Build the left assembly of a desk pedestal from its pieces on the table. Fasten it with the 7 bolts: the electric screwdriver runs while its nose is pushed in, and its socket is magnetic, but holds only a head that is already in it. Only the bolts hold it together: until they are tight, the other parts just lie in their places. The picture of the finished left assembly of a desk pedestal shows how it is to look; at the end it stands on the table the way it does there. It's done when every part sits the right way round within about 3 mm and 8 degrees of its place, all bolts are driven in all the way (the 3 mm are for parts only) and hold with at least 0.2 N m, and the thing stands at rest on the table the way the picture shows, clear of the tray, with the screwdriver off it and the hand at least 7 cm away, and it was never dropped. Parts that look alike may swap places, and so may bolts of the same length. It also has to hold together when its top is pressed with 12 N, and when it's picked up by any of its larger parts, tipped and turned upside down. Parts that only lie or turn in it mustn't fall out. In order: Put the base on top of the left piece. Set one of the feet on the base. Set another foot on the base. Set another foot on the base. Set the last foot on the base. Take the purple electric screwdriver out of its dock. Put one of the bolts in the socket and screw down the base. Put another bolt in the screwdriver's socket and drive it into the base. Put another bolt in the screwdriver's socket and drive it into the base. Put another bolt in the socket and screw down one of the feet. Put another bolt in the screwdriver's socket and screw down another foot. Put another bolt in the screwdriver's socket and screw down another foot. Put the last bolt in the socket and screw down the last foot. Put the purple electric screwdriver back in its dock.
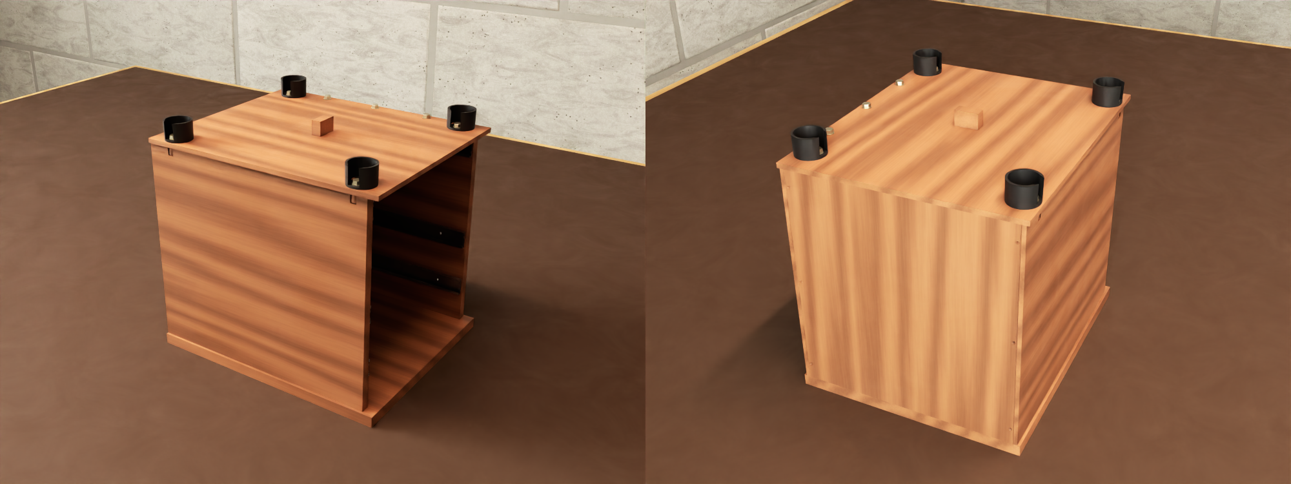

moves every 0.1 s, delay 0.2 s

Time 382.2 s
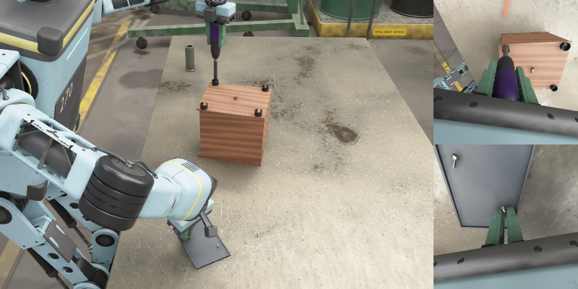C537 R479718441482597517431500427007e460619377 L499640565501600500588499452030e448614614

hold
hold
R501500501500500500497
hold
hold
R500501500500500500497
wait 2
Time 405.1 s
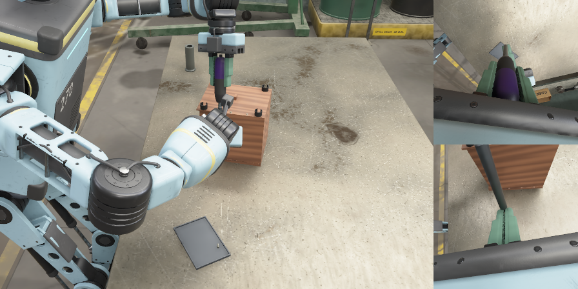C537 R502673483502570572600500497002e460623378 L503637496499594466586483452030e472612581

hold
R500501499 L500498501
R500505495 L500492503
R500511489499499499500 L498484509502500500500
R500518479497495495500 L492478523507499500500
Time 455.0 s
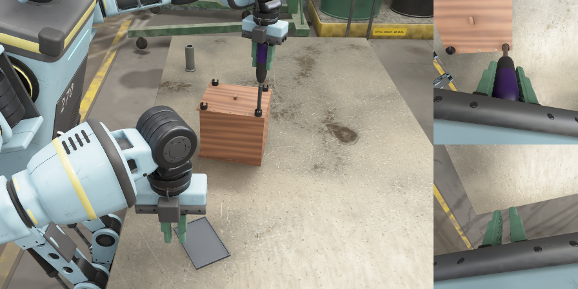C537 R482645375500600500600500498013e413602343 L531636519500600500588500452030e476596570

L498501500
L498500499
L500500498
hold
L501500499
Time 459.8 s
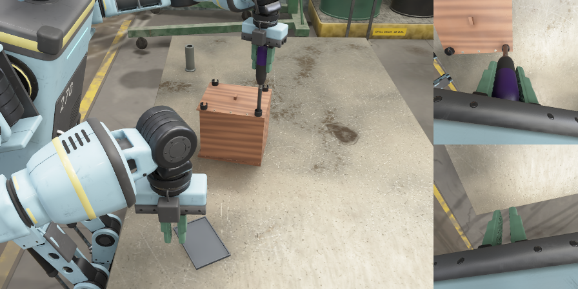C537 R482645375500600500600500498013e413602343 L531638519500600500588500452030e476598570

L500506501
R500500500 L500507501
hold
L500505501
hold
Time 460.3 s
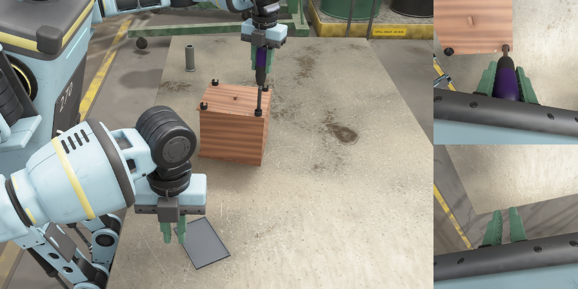C537 R482645375500600500600500498013e413602343 L531638519501600500588499452030e476599571

L500506501
hold
hold
hold
L500506501
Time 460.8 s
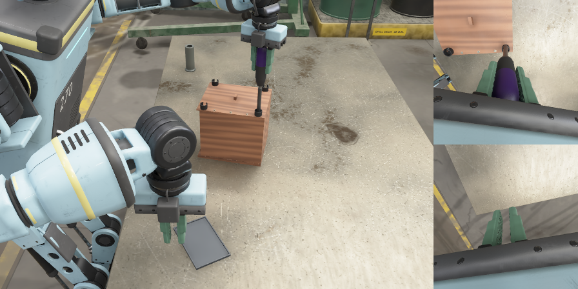C537 R482645375500600500600500498013e413602343 L531639519501600500588499452030e476599571

hold
hold
hold
hold
L500506501
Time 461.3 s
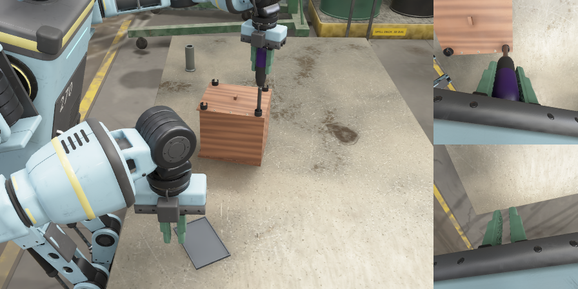C537 R482645375500600500600500498013e413602343 L531639519501600500588499452030e476599571

hold
hold
L501506501
hold
L500506501
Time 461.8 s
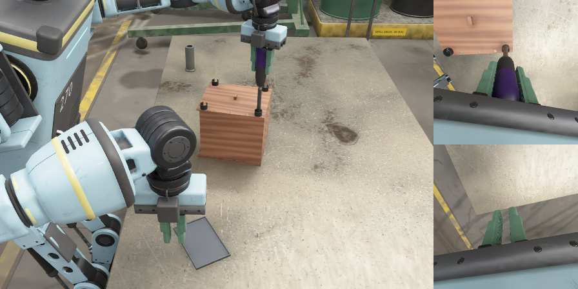C537 R482645375500600500600500498013e413602343 L531639519501600500588499452030e476599571

hold
L500506501
hold
hold
L500507501
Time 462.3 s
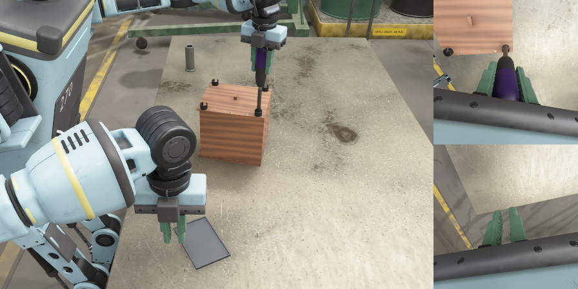C537 R482645375500600500600500498013e413602343 L531639519501600500588499452030e476599571

hold
L500506501
hold
hold
L501506501
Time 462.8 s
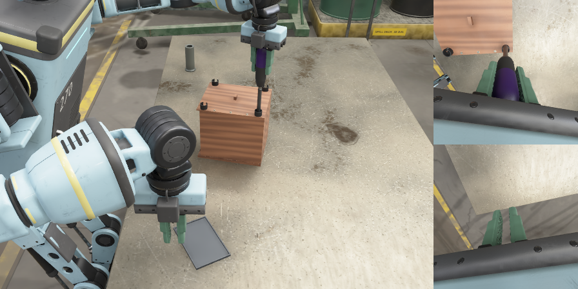C537 R482645375500600500600500498013e413602343 L531639519501600500588499452030e476600571

hold
L500506501
hold
L500507501
hold
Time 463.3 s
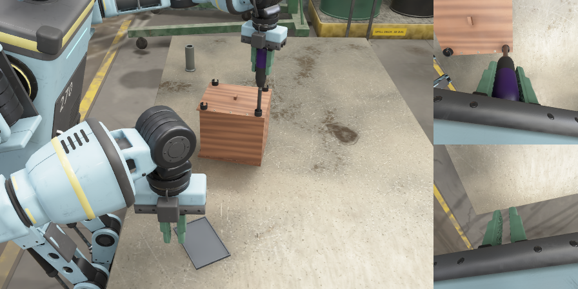C537 R482645375500600500600500498013e413602343 L531639519501600500588499452030e476600571

hold
hold
hold
hold
hold
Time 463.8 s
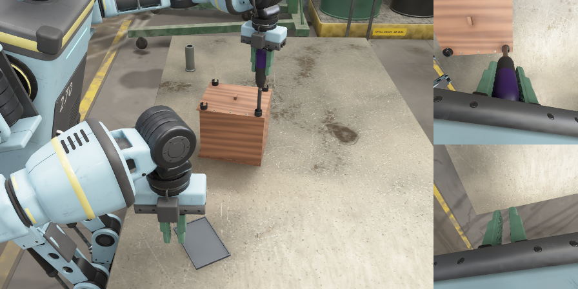C537 R482645375500600500600500498013e413602343 L531640519501600500588499452030e476600571

hold
hold
hold
hold
hold
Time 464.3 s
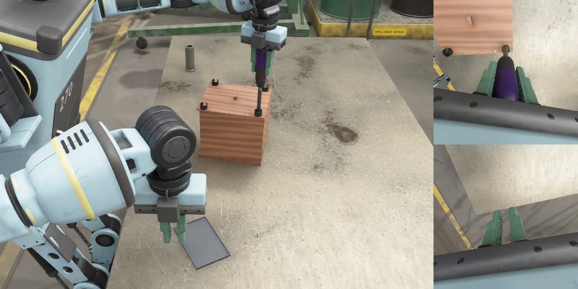C537 R482645375500600500600500498013e413602343 L531640519501600500588499452030e476600571

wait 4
Le501510499
hold
hold
hold
L500499501
L500480500
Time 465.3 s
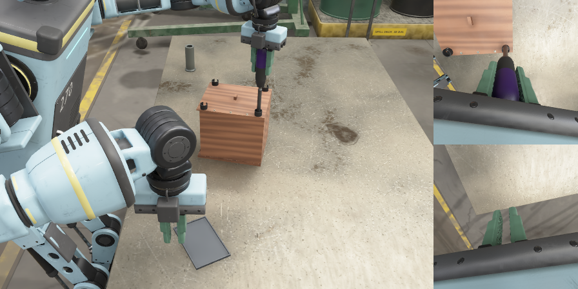C537 R482645375500600500600500498013e413602343 L531640519501600500588499452030e476602571

L500469500e499475495
L500472500
L499486500
L500495500
hold
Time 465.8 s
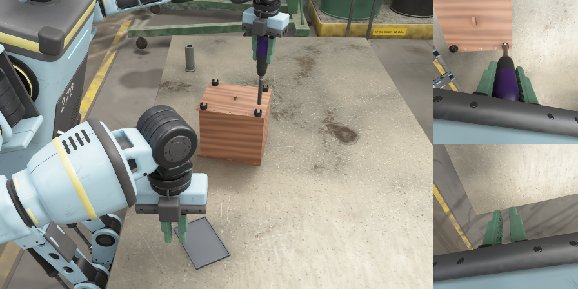C537 R482645375500600500600500498013e413602343 L531630519500600501588500452030e476594569

hold
hold
hold
hold
hold
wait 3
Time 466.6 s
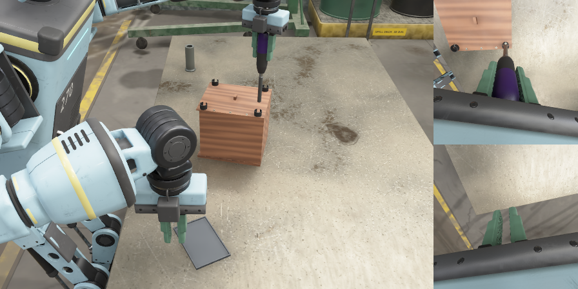C537 R482645375500600500600500498013e413602343 L531629519500600501588500452030e476594569

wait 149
L499499501
L498497505e497493506
L495495512e494489514
L490495525500499500500
L486498538
L484498546499498501500
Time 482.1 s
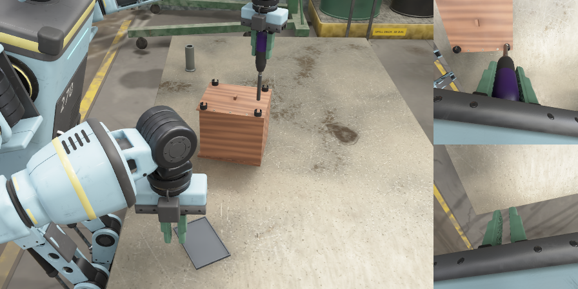C537 R482645375500600500600500498013e413602343 L530628522500600501588500452030e474591572

L483498548
L482499548500498500500
L481499548501498500500
L482499549500498500500e473501537
L482498549500498501500
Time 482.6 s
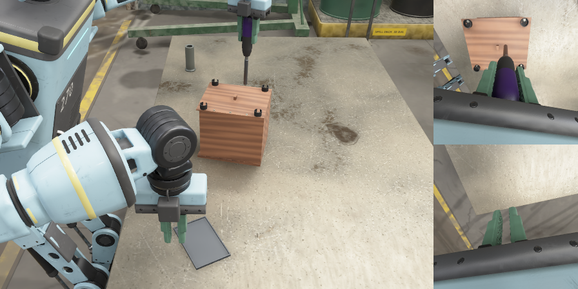C537 R482645375500600500600500498013e413602343 L521627546500600500589500455030e465593594

L482498549500498501500
L482500549500498500500
L483499549500498500500
L483499549500498500500
L482501549500497500500
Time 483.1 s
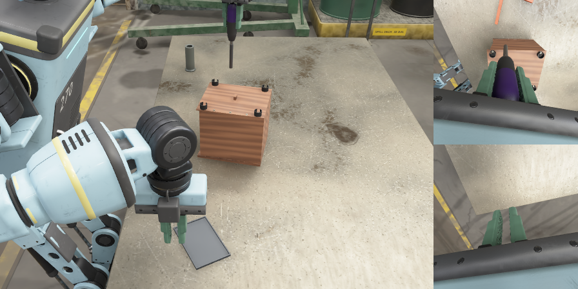C537 R482645375500600500600500498013e413602343 L511627573500600500591500458030e449595613

L481503549
L482505548501498501500
L482506548500498501500
L483507548500498500500
L483508548500497500500
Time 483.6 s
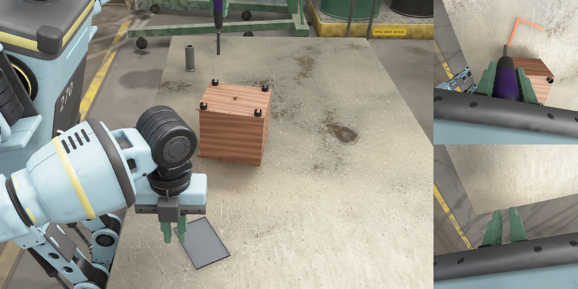C537 R482645375500600500600500498013e413602343 L500629600500600500592500462030e432599624

L483511547500497500500
L482512547501498500500
L482512546501498500500
L483512547500498500500
L483512547500498500500
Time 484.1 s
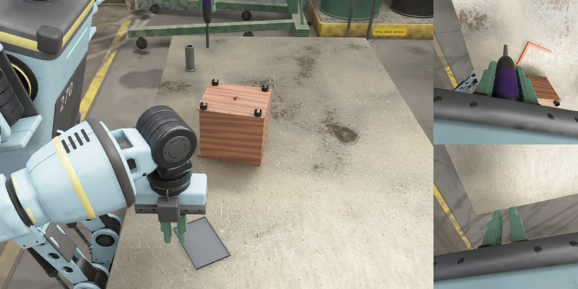C537 R482645375500600500600500498013e413602343 L491635626500600500594500466030e418602630

L483512547500498500500
L483512547500498500500
L483512547501498500500
L482513547501498500500
L483513545500498500500
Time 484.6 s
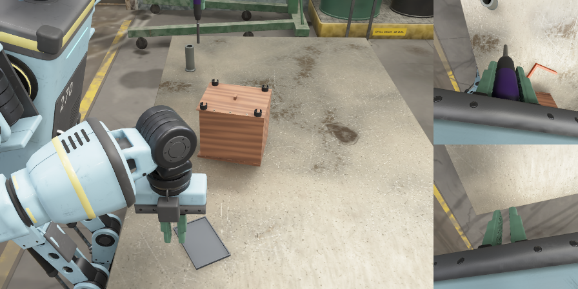C537 R482645375500600500600500498013e413602343 L481642652500600499595500469030e410604632

L484515543500498500500
L486517537
L491516523501499500500
L497513510
L500507502
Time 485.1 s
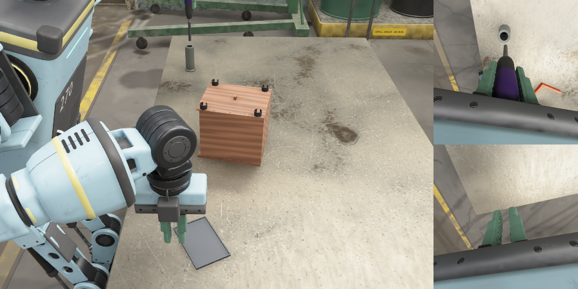C537 R482645375500600500600500498013e413602343 L471650676499600499596500472030e410605632

hold
hold
L500499500
hold
hold
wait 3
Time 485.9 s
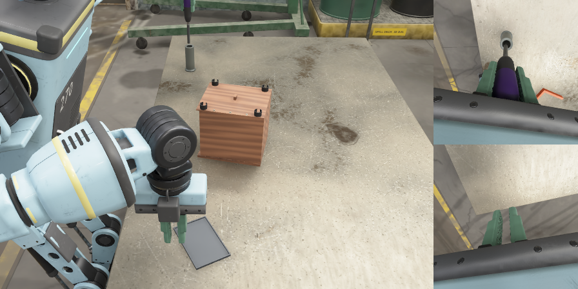C537 R482645375500600500600500498013e413602343 L470654679499600500596501473030e411606632

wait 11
L500502500
L500507500501500499500
L500515500
L500525501500500499500
L501532501
L500533500
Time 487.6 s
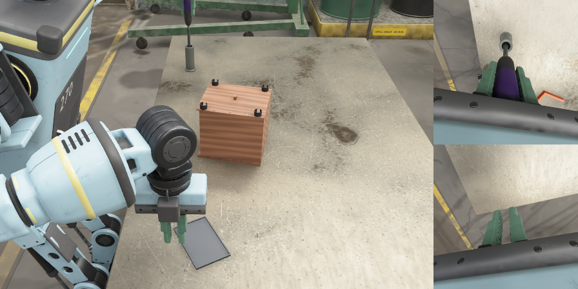C537 R482645375500600500600500498013e413602343 L471659679500600501596500473030e410606632

L500530499
L499523500
L500517500
L500512500
L500509500
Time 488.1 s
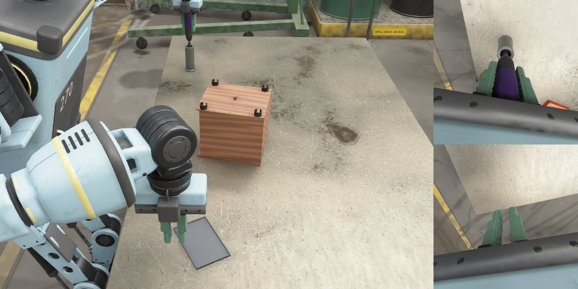C537 R482645375500600500600500498013e413602343 L470675679501600500596499473030e411609632

L500508500
L500508500
L500508500
L500508500
L500507500
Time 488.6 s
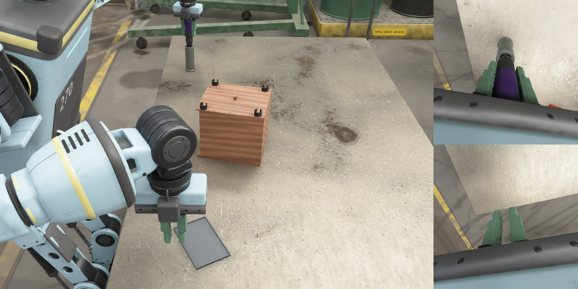C537 R482645375500600500600500498013e413602343 L471681679501600500596499473030e412611632

L500504500
hold
hold
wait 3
L500501500500500500522
hold
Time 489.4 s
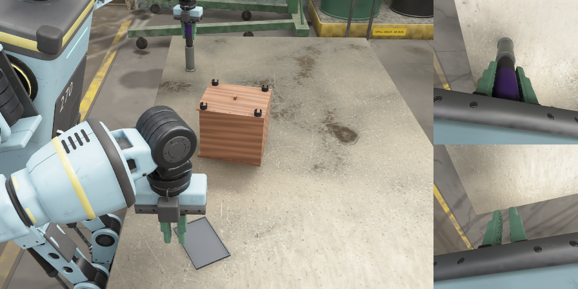C537 R482645375500600500600500498013e413602343 L471684679501600500596499473030e413612632

hold
L500500500
hold
L500495500
L500489500
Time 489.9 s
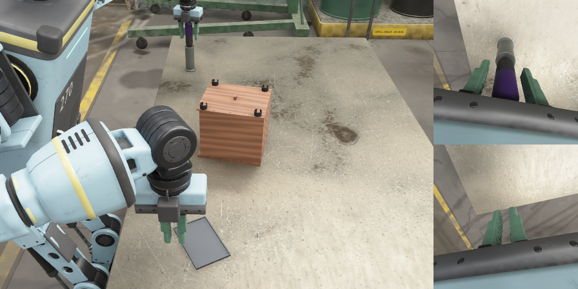C537 R482645375500600500600500498013e413602343 L471684679501600500596499473052e413612631

L500480500
L499471500
L499465500
L500463500
L501464501
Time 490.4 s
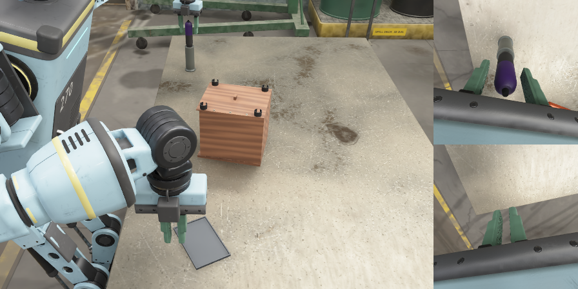C537 R482645375500600500600500498013e413602343 L470675679501600500596499473052e411610632

L501467501
L500475500
L500484500
L500492500
hold
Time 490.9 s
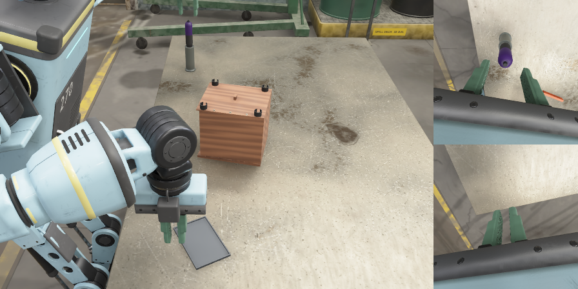C537 R482645375500600500600500498013e413602343 L470657679501600500596499473052e410607632

hold
hold
hold
hold
hold
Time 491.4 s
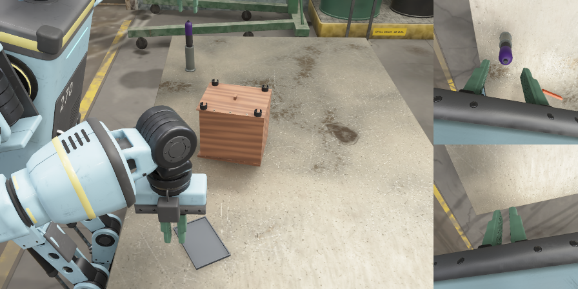C537 R482645375500600500600500498013e413602343 L470655679501600500596499473052e410606632

hold
hold
hold
hold
hold
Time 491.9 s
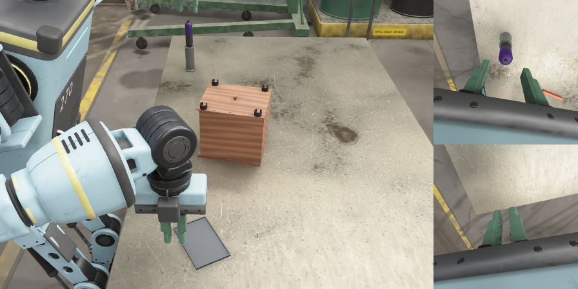C537 R482645375500600500600500498013e413602343 L470655679501600500596499473052e410606632

done
